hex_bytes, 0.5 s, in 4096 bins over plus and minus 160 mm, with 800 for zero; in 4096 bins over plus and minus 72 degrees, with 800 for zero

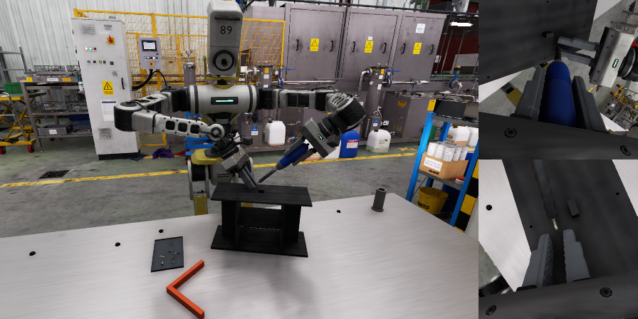R 45 364 773, 56 81 -16, -26 0 -97, 14. L 165 255 736, -69 70 18, -67 -71 21, 30. Base. Camera 570, 0 34 94, 100 -1 0

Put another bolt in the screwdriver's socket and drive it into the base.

78F8D76037F97B68CEDFE8689C87D78D37FC803FFF800800800
